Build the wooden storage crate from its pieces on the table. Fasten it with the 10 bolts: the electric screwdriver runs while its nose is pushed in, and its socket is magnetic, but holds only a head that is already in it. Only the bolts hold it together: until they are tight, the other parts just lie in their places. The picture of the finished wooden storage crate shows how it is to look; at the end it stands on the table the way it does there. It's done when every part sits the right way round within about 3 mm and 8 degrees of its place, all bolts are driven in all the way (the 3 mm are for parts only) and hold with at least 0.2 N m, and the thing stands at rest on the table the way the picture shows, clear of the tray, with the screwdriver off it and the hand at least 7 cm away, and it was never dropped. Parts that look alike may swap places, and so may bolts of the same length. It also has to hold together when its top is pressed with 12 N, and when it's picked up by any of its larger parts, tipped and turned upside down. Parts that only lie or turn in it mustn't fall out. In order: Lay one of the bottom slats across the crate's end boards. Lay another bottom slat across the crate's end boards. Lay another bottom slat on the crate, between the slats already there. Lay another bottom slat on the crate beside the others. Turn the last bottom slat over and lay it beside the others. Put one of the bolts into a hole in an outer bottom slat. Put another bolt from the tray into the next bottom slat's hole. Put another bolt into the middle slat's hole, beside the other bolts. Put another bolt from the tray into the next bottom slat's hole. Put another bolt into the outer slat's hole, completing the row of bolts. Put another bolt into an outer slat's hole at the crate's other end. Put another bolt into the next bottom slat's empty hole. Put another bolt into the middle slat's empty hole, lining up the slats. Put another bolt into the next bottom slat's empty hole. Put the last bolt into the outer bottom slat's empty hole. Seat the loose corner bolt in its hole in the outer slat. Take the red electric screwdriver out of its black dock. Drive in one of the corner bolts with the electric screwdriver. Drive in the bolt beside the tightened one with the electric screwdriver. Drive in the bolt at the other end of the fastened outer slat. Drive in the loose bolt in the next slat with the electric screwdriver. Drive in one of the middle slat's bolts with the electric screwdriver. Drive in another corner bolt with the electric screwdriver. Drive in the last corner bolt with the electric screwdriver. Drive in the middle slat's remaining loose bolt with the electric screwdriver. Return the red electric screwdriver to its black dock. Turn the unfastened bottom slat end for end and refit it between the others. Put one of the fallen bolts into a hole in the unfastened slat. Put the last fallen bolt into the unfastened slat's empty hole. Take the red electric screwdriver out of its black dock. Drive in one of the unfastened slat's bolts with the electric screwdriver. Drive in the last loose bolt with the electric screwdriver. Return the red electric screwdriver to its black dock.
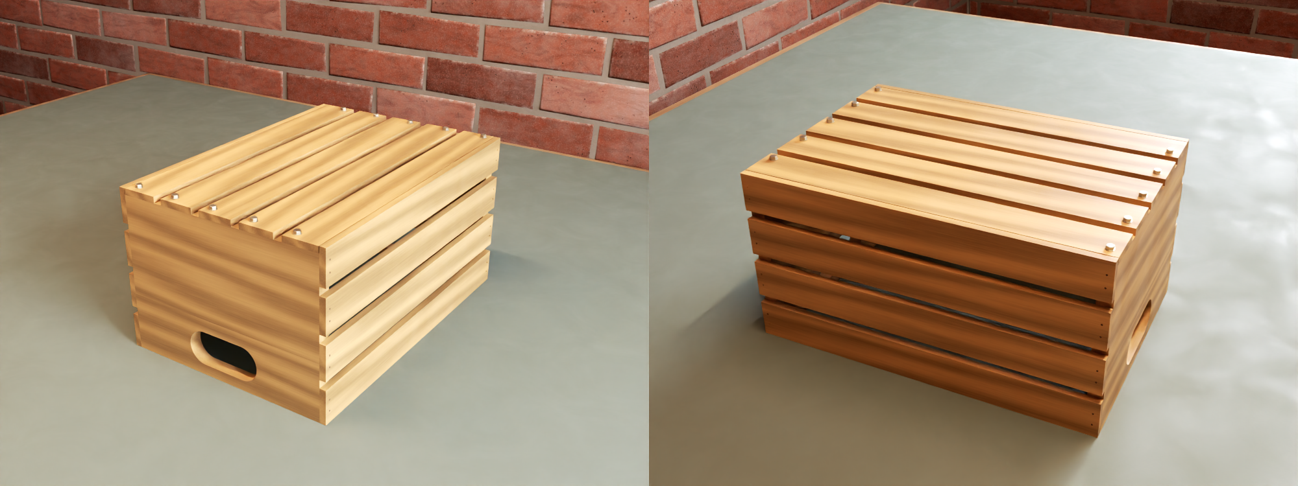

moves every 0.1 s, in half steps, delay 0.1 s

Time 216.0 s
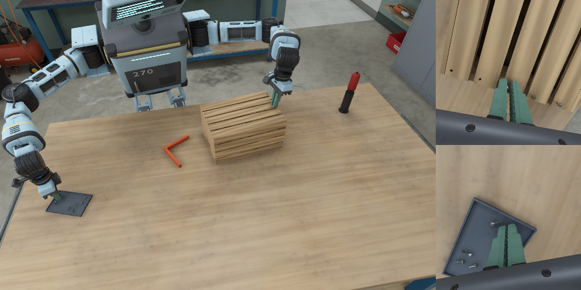C546 R334732404501600500448500585002e303660474 L553692487487599494463501593006e558647566

hold
hold
hold
hold
hold
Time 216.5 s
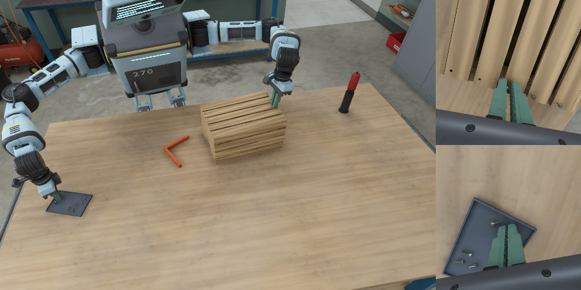C546 R334732404501600500448500585002e303660474 L553692487487599494463501593014e558647566

hold
R502490500 L500494498e500490498
R504470502 L500482498
R523456505502500496500 L489474495
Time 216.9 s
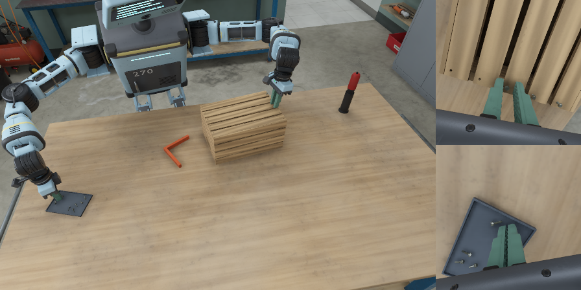C546 R334731404500600500448500585002e303659474 L553692487487599494463501593016e558646566

R554452516505502489500 L475470491498500504500
R581454521507504487500 L459472481497500508500
R594462525508504485500 L444484472497500510500
R598468527508502483500 L436492467495500513500
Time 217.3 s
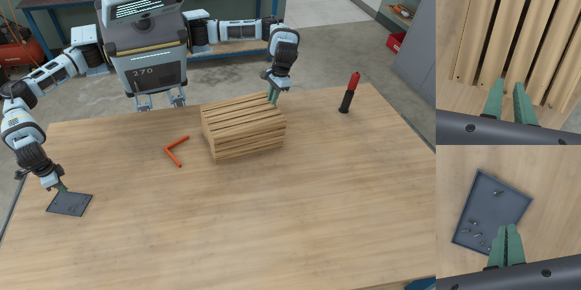C546 R342722407505600502449501586002e304657473 L549686485485599493463501593016e557644564

R598470525508502483500 L436494465495500513500
R600470527510504483500e526494481 L436492465495500513500e495492472
R598468527510504483500 L436492467493500513500
R598466527508504483500 L436492469493500513500
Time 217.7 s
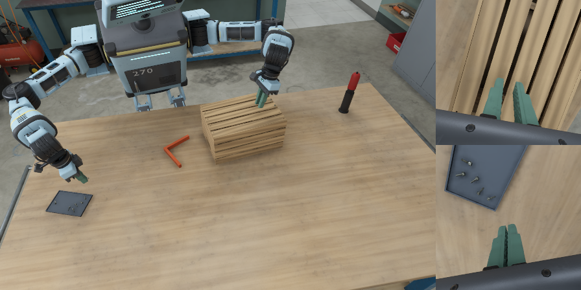C546 R366714413519598509451501587002e308656469 L533684477475596489463501593016e556644558

R600468527508504483500 L436492467495500513500
R598470525508504483500e534496480 L438490467495500513500
R596470525508504483500 L438492467495500513500e491496471
R596468527508502483500 L436492469495500513500
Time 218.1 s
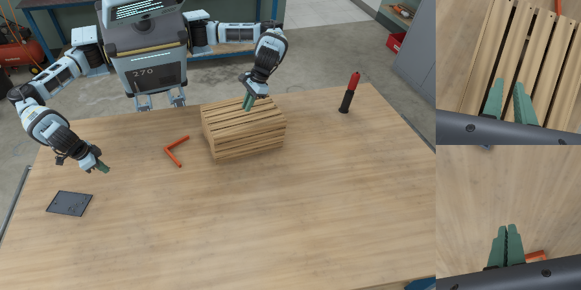C546 R385708418530594514454502589002e315656465 L521682471467594486462501593016e554644551

R598468527508502483500 L438490467493500513500
R598470525508504483500 L438492467493500513500
R598466525508504483500 L436492467495500513500
R598468527508504483500 L436492469495500513500e486498467
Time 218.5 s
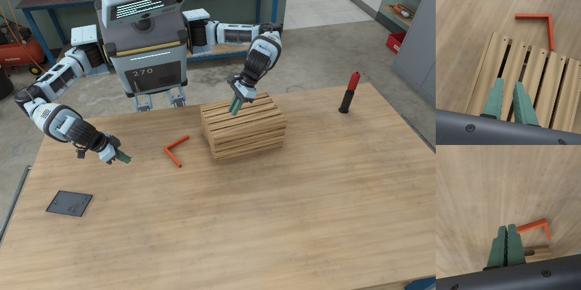C546 R409700425543588519457502590002e325656461 L505680462458589482462501593016e552644544

R598468527508504483500 L438490467493500513500
R596466525508504483500e551498486 L438488467493500513500
R597464523508504483500 L436492467495500513500
R595468523506504483500 L434492465495500513500
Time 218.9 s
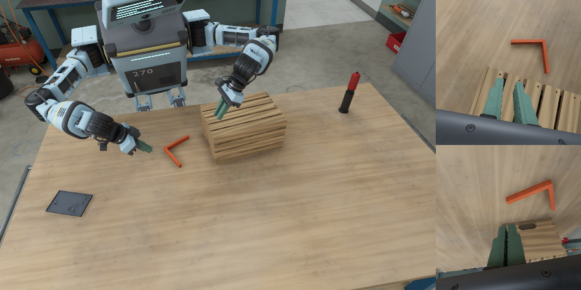C546 R431693431554581523459501591002e336656458 L491678455450584479463501593016e548644537

R589470524506504483500 L436492465495500513500e478502464
R575474521507502487500 L436492467495500513500
R554480516505502489500 L436490469493500513500
R531492508503502494500 L438496471493500511500
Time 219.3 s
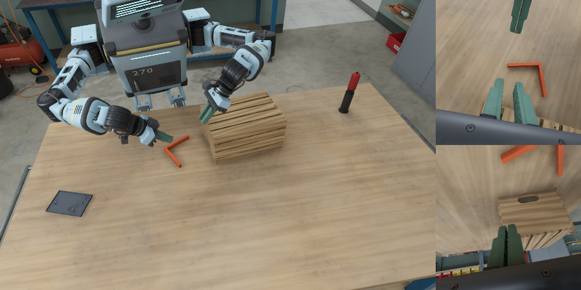C546 R450686436563573526462501592002e348656456 L476675447442578476463501593016e543645528

R512494503 L440494469495500511500e476504467
Re502498498 L444502472497500508500
L455512479497498506500
L468512486
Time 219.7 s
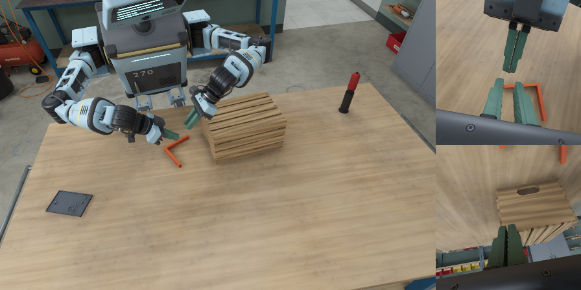C546 R455686437565571527462500593002e350658456 L463676441436572474463500593016e538646521

L481524492
L489510493
L496504498
hold
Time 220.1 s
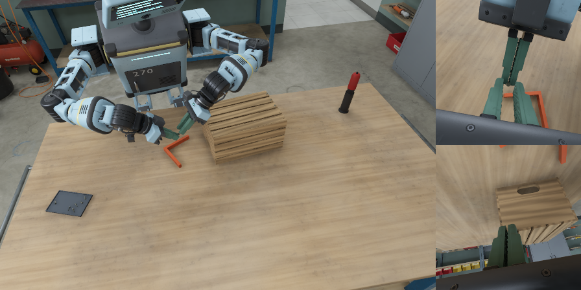C546 R455685437566571526462500593002e350657456 L458678439435571472462501592016e535647518

hold
hold
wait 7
L498502498
L492508497
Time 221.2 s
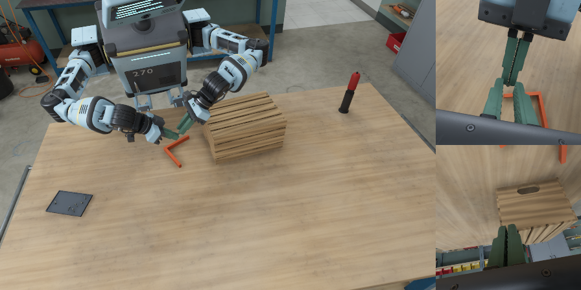C546 R455685437566571526462500593002e350657456 L458678439435571472462501592016e535647518

L488514497
L490512499
L496506498
L498502498
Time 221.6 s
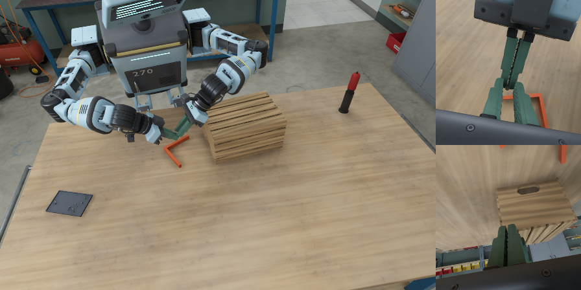C546 R455685437566571526462500593002e350657456 L456681438435571472462501592016e534648517

hold
L498502500
L498502500500500500484
hold
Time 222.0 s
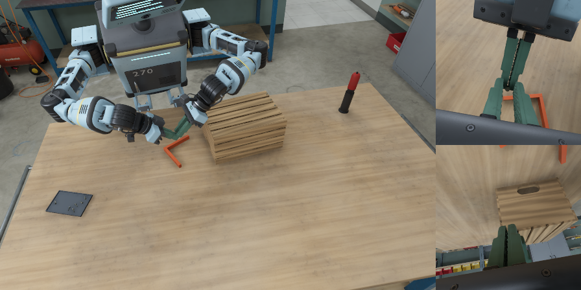C546 R455685437566571526462500593002e350657456 L455681438435571472462501592016e534649517

hold
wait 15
R500500500500500500515
R500500500500500500514
hold
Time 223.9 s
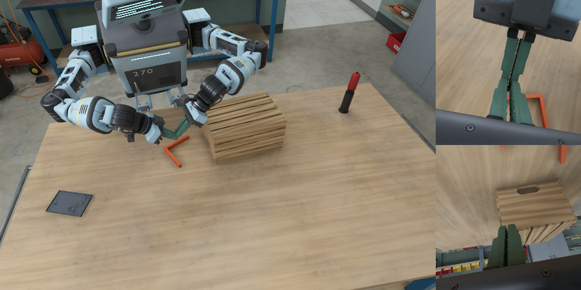C546 R455685437566571526462500593003e350657456 L455681438435571472462501592006e534649517

hold
R494494497 L508494503
R477482491498498500500 L525484509502500498500
R454484481494494503500 L550480518503500494500
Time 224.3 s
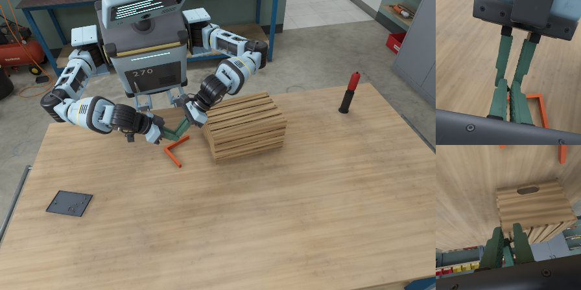C546 R454685437566571526462500593016e350656456 L456681438435571472462501592006e534649517

R430504472491486507500 L578490529505502487500
R413522464487478512500 L597502537506502483500e538486546
R407534461484474514500e468496504 L603506538508500483500
R405538461484474514494 L605506540508500481500
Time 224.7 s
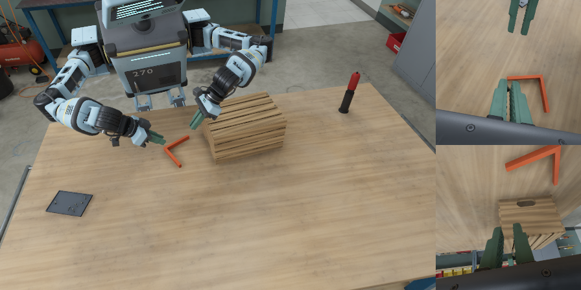C546 R440685431559576528453505588016e343656456 L472679444441577475462502593006e541646525

R405536459484474514500 L605504540508500481500
R403542461484474514500 L603506540510500481500
R405536461482474514500e472494505 L605504540508500481500e523488544
R403538459482472516500 L605504540508500481500
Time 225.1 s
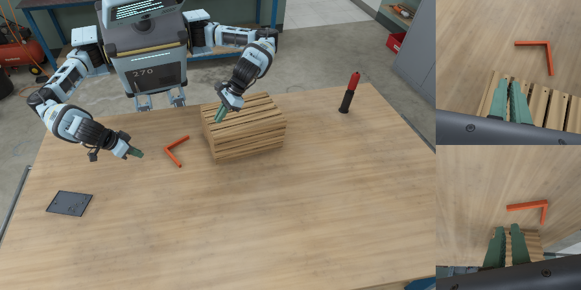C546 R419693422546584528436510576010e336656458 L495680453452586480462501593006e548644536

R404538457484472514500 L605504540508500481500
R404542457484474514500 L607504538508500481500
R405540459482474514500 L605504538508500481500e512490535
R405538459482474514500 L603504540508500481500
